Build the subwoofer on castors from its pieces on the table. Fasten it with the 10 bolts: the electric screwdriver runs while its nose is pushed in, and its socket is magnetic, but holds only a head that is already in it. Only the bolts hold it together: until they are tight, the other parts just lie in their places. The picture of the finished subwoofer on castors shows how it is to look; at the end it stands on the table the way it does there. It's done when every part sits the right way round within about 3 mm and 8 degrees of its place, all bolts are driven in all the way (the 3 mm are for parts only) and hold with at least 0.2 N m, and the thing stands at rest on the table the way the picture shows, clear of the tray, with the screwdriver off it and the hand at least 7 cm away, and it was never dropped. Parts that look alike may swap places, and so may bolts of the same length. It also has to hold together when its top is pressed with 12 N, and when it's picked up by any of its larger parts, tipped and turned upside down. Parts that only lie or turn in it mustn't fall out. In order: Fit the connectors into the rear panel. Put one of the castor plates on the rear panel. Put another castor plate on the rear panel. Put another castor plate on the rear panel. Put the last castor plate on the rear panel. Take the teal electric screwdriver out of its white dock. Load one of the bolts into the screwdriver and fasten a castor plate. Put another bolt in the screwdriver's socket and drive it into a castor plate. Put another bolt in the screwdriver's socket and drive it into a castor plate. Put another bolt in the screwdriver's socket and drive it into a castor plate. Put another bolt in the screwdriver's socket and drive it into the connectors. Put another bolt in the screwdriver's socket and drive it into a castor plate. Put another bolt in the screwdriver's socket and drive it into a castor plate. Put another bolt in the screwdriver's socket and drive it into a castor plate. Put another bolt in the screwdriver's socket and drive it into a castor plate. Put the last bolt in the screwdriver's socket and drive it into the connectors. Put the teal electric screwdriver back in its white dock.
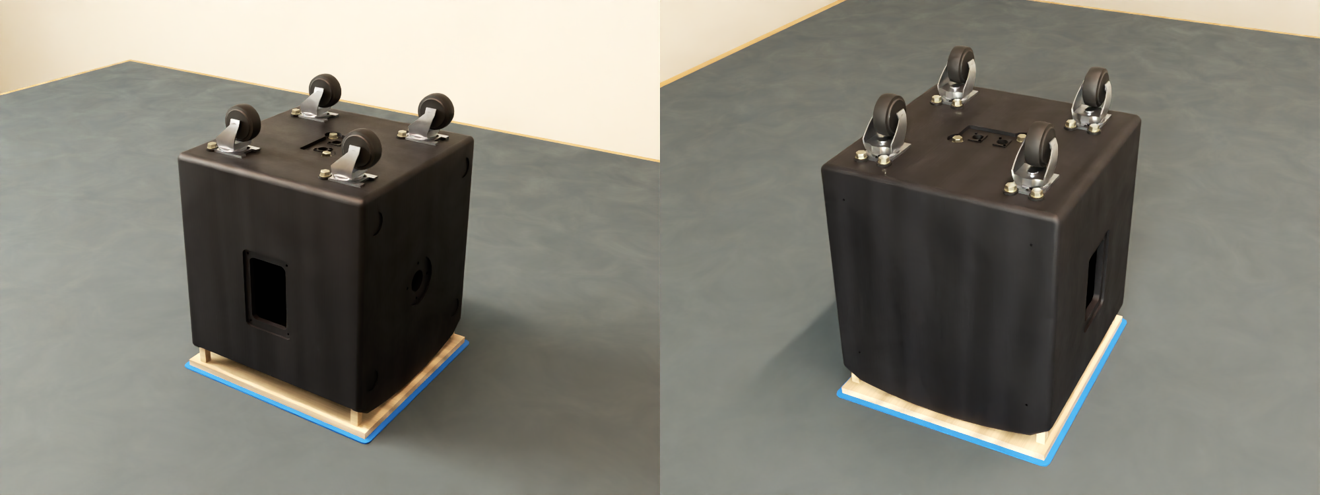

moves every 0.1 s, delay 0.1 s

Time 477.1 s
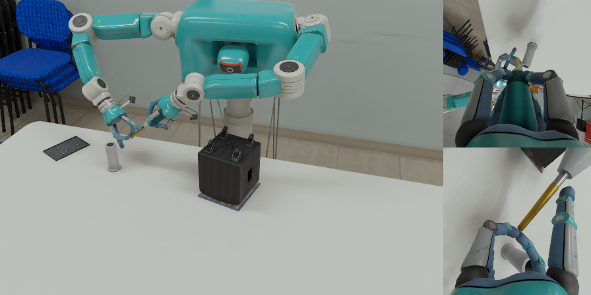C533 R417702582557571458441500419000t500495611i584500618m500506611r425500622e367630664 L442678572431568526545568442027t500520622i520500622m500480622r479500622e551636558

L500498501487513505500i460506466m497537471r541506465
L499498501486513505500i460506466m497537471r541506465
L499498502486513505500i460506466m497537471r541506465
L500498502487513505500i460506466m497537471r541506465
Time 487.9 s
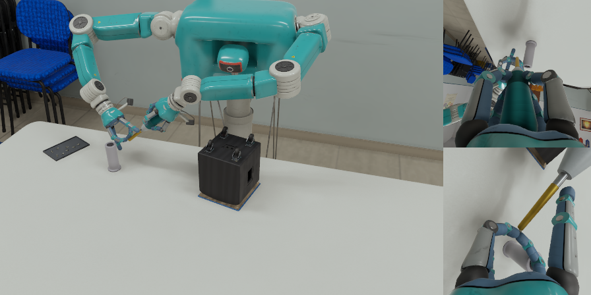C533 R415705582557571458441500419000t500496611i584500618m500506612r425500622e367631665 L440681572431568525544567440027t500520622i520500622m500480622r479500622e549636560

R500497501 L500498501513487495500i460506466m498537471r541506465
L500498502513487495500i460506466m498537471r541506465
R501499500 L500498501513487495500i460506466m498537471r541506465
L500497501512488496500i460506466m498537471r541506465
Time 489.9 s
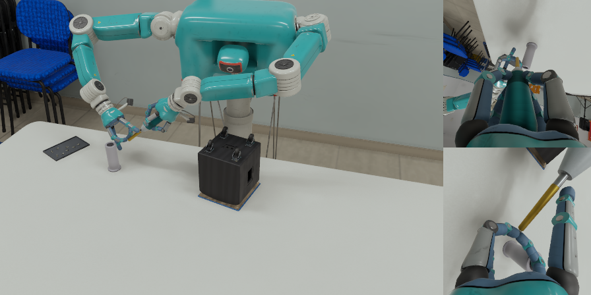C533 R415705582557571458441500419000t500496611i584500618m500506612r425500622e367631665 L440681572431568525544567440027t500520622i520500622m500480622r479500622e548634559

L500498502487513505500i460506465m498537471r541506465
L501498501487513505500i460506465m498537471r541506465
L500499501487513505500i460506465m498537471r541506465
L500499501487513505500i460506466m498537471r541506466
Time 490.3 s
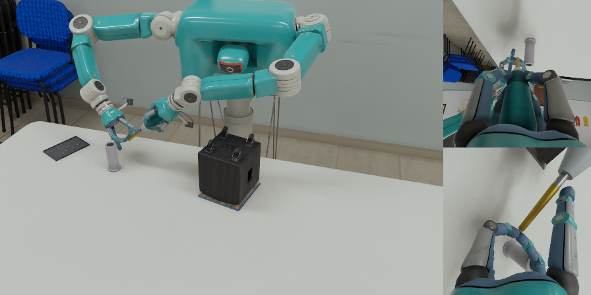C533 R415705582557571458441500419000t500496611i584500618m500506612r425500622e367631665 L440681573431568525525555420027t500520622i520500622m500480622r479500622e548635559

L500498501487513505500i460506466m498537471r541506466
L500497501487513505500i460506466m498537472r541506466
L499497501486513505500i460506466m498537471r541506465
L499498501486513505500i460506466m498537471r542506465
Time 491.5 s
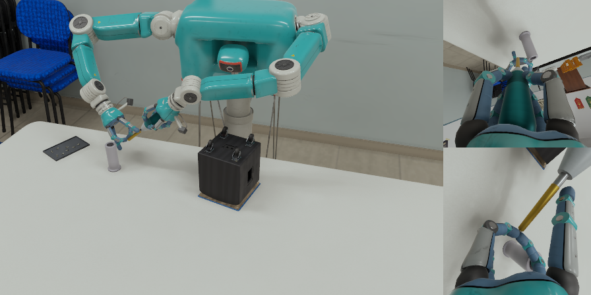C533 R415705582557571458441500419000t500495611i584500618m500506612r425500622e367631665 L440681573431568525493529404027t500520622i520500622m500480622r479500622e548634560

Li460506465m498537471r541506465
Li460506466m498537471r541506466
R500498501 Li460506465m498537471r541506466
R499499501 Li460506465m498537471r541506465
R498500502 Li460506465m498537471r541506465
R497501502 Li460506465m498537471r541506465
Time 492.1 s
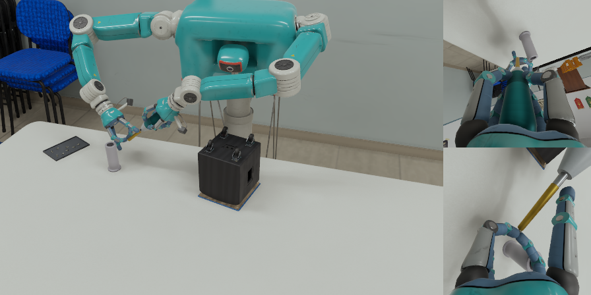C533 R414705582557571458441500419000t500495611i584500618m500506612r425500622e367631665 L440681573431568525493529404027t500520622i520500622m500480622r479500622e548634560

R496502503 Li460506465m498537471r541506465
R496503503 Li460506465m498537471r541506465
R497502503 Li460506465m498537471r541506465
R498500502 Li460506465m498537471r541506465
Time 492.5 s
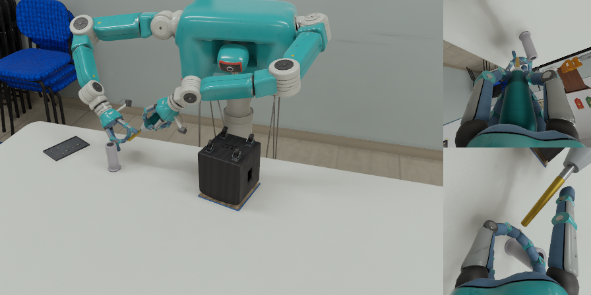C533 R413707583557571458441500419000t500495611i584500618m500506612r425500622e367632666 L440681573431568525493529404027t500520622i520500622m500480622r479500622e548634560

R499500501 Li460506465m498537471r541506465
Li460506465m498537471r541506465
Li460506465m498537471r541506465
Li460506465m498537471r541506465
Li460506465m498537471r541506465
Li460506465m498537471r541506465
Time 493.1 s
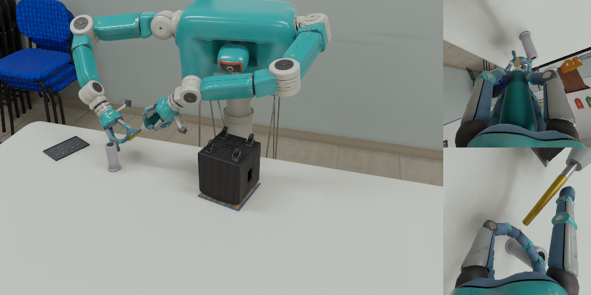C533 R413707583557571458441500419000t500495611i584500618m500506612r425500622e367632666 L440681573431568525493529404027t500520622i520500622m500480622r479500622e548634560

Li460506465m498537471r541506465
Li460506465m498537471r541506465
Li460506465m498537471r541506465
Li460506465m498537471r541506465
Li460506465m498537471r541506465
Li460506465m498537471r541506465
Li460506465m498537471r541506465
Li460506465m498537471r541506465
Li460506465m498537471r541506465
Li460506465m498537471r541506465
Rm500488489 Li460506465m498537471r541506465
L498496502i460506465m498537471r541506465
L496493504i460506465m498537471r541506465
L495492505500500501500i460506465m498537471r541506465
Rm500488490 L496492504i460506465m498537471r541506465
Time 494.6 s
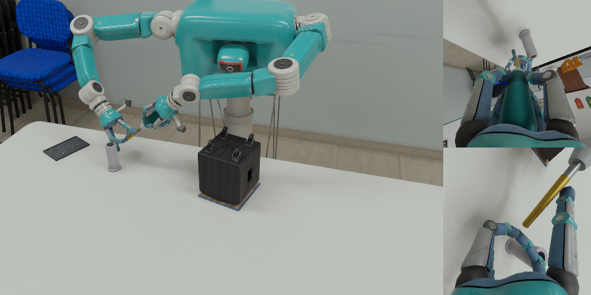C533 R413707583557571458441500419000t500495611i584500618m500506611r425500622e367632666 L438680574431568525493529404027t500520622i520500622m500480622r479500622e547634560

L497494503i460506465m498537471r541506465
Li460506465m498537471r541506465
Li460506465m498537471r541506465
Li460506465m498537471r541506465
Li460506465m498537471r541506465
Li460506465m498537471r541506465
Li460506465m498537471r541506465
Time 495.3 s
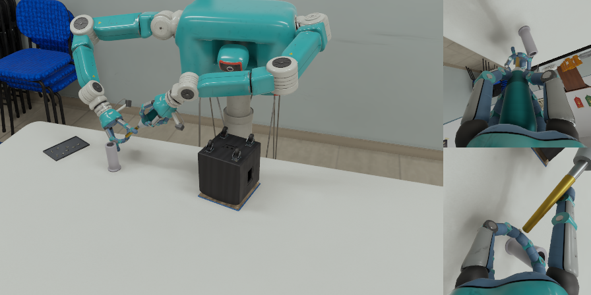C533 R413707583557571458441500419000t500495611i584500618m500506611r425500622e367632666 L437679575431568525493529404027t500520622i520500622m500480622r479500622e546633560

Li460506465m498537471r541506465
Li460506465m498537471r541506465
Li460506465m498537471r541506465
Li460506465m498537471r541506465
Li460506465m498537471r541506465
Li460506465m498537471r541506465
Li460506465m498537471r541506465
Li460506465m498537471r541506465
Li460506465m498537471r541506465
Li460506465m498537471r541506465
Li460506465m498538471r541506465
Li460506465m498538471r541506465
Li460506465m498537471r541506466
Li460506465m498537471r541506466
Li460506465m498538471r541506465
Li460506465m498538471r541506465
Li460506465m498538471r541506466
Li460506465m498537471r541506466
Li460506465m498538471r541506466
Li460506465m498538471r541506466
Li460506465m498538471r541506466
L502501499i460506465m498538471r541506466
L503506498i460506465m498538471r541506466
L502508498i460506465m498538471r541506466
L501507499i460506465m498538471r541506466
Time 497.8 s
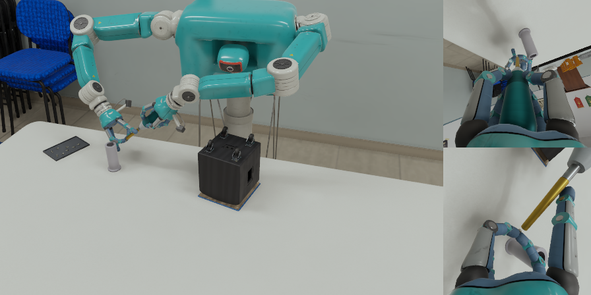C533 R413707583557571458441500419000t500495611i584500618m500506611r425500622e367632666 L438682574431568525493529404027t500520622i520500622m500480622r479500622e547635560

R500499500 L500504500i460506465m498538471r541506466
L499501501i460506465m498538471r541506466
Li460506465m498538471r541506466
Li460506465m498538471r541506466
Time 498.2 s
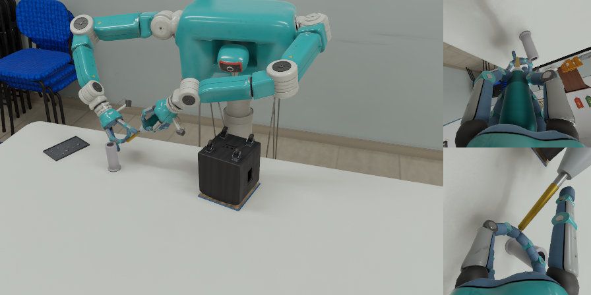C533 R413707583557571458441500419000t500495611i584500618m500506611r425500622e367632666 L438683574431568525493529404027t500520622i520500622m500480622r479500622e547636561

Li460506465m498538471r541506466
Li460506465m498538471r541506466
Li460506465m498538471r541506466
Li459506465m498538471r541506466
Li459506465m498538471r541506466
Li459506465m498538471r541506466
Li460506465m498538471r541506466
Li460506465m498538471r541506466
Li459506465m498538471r541506466
Li459506465m498538471r541506466
L499498501503497499500i459506465m498538471r541506466
L499498500508492497500i459506465m498538471r541506466
L500498501512489496500i460506465m498538471r541506466
L500498501514488495500i460506465m498538471r541506466
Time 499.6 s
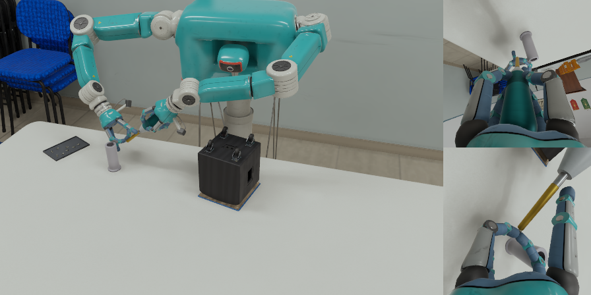C533 R413707583557571458441500419000t500495611i584500618m500506611r425500622e367632666 L438683574431568525501536407027t500520622i520500622m500480622r479500622e546636561

L500498501514487495500i459506465m498538471r541506466
L499498501513487495500i459506465m498538471r541506466
L500498500513487495500i460506465m498538471r541506466
L500499500514487495500i460506465m498538471r541506466
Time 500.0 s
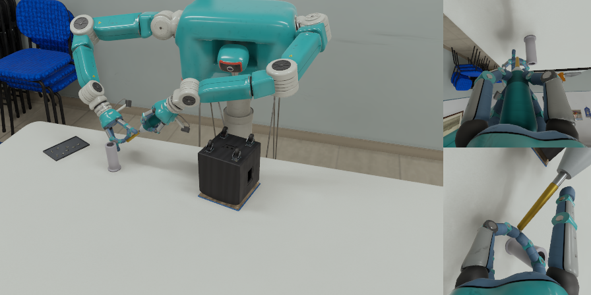C533 R413707583557571458441500419000t500495611i584500618m500506611r425500622e367632666 L438683574431567526521554418027t500520622i520500622m500480622r479500622e546635561

L500499500514487495500i460506465m498538471r541506466
L500498500513487495500i460506465m498537471r541506466
L499498500513487495500i460506465m498537471r541506466
L499498501513488495500i460506465m498537471r541506466
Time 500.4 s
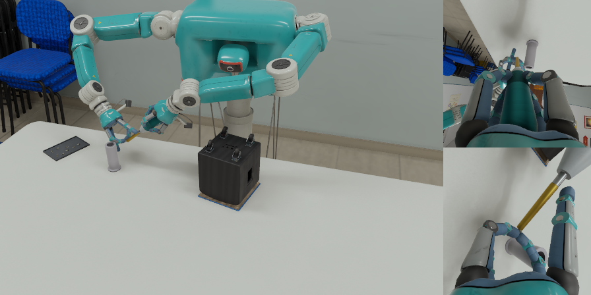C533 R413707583557571458441500419000t500495611i584500618m500506611r425500622e367632666 L438683574431567526540566437027t500520622i520500622m500480622r479500622e546634561

L500497501513488495500i460506465m498537471r541506466
L500498501513487495500i460506465m498537471r541506466
L499498500513487495500i460506465m498538471r541506466
L500498500514487495500i460506465m498537471r541506466
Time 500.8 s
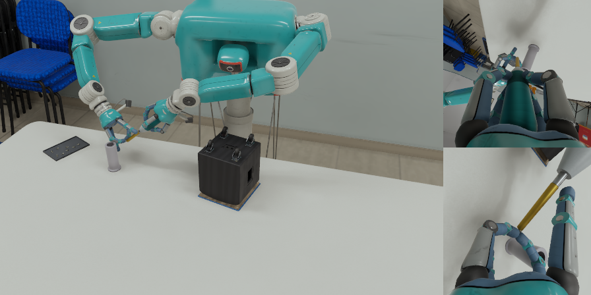C533 R413707583557571458441500419000t500495611i584500618m500506611r425500622e367632666 L438683574430567526556573461027t500520622i520500622m500480622r479500622e546633560

L500498500511490496500i460506465m498537471r541506466
Li460506465m498537471r541506466
Li460506465m498537471r541506466
L500498501i460506465m498537471r541506466
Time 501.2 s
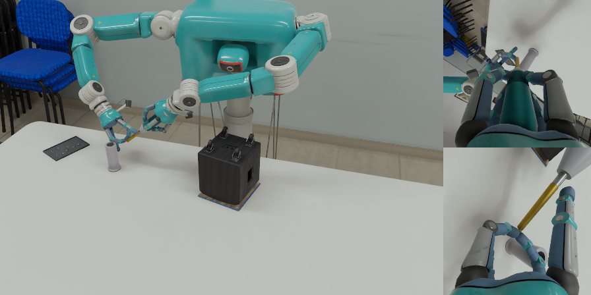C533 R413707583557571458441500419000t500495611i584500618m500506611r425500622e367632666 L438683574430567527562575476027t500520622i520500622m500480622r479500622e546632560

Li460506465m498537471r541506466
Li460506465m498537471r541506466e497487499
Li460506465m498537471r541506466
Li460506465m498537471r541506466
L500498501499501501500i460506465m498537471r541506466
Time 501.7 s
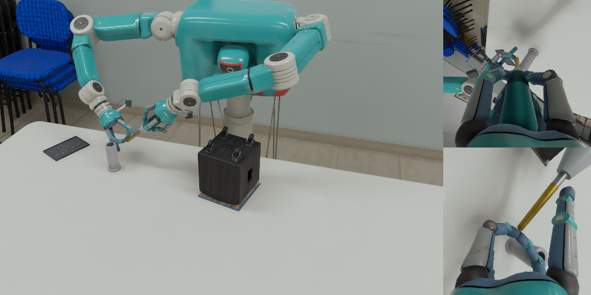C533 R413707583557571458441500419000t500495611i584500618m500506611r425500622e367632666 L438683574430567527562575476027t500520622i520500622m500480622r479500622e545629560

L499498500494505503500i460506465m498537471r541506466
L499498500489510504500i460506465m498537471r541506466
L499498501487513505500i460506465m498537471r541506466
L500499502486513505500i460506465m498537471r541506466
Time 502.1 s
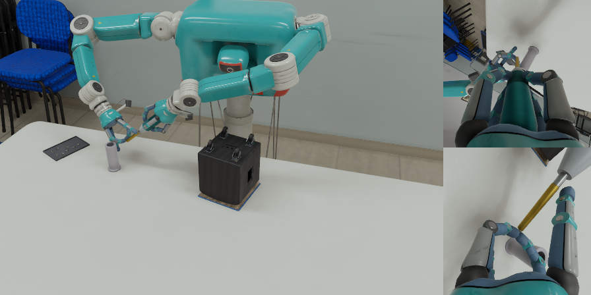C533 R413707583557571458441500419000t500495611i584500618m500506611r425500622e367632666 L438683574430567526556574462027t500520622i520500622m500480622r479500622e545630560

L500499501486513505500i460506465m498537471r541506466
L499498501486513505500i460506465m498537471r541506466
L499498501487513505500i460506465m498537471r541506466
L500499501487513505500i460506465m498537471r541506466
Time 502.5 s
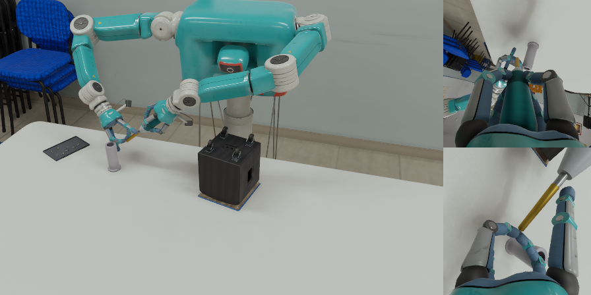C533 R413707583557571458441500419000t500495611i584500618m500506611r425500622e367632666 L438683574430567526541567438027t500520622i520500622m500480622r479500622e546632560

L500499500486513505500i459506465m498538471r541506466
L499498501486513505500i459506465m498537471r541506466
L499498501487513505500i459506465m498537471r541506466
L499498501487513505500i459506465m498537471r541506466
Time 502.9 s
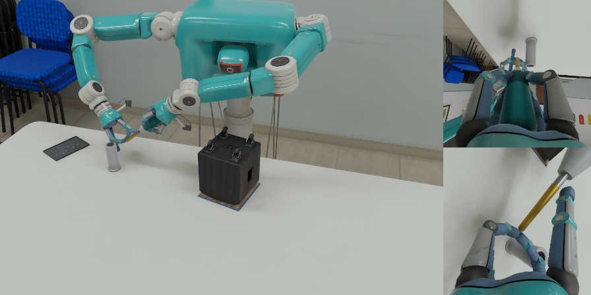C533 R413707583557571458441500419000t500495611i584500618m500506611r425500622e367632666 L438683574431567526522554419027t500520622i520500622m500480622r479500622e546633560

L500499501486512505500i459506465m498538471r541506466
L500499501486512505500i459506465m498538471r541506466
L500498501487513504500i459506465m498538471r541506466
L500498501488512504500i459506465m498538471r541506466
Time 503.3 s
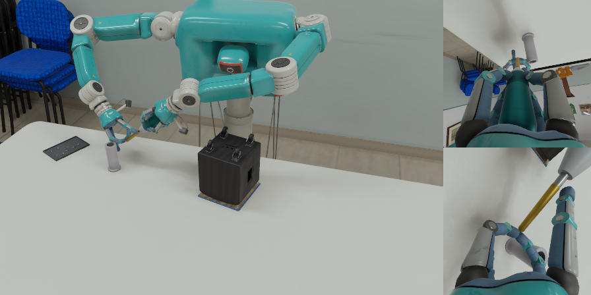C533 R413707583557571458441500419000t500495611i584500618m500506611r425500622e367632666 L438683574431567526502537407027t500520622i520500622m500480622r479500622e546634560

L499498500493507503500i459506465m498538471r541506466
Li459506465m498538471r541506466
L500498500t500469477i459506465m498538471r541506466
Li459506465m498538471r541506466
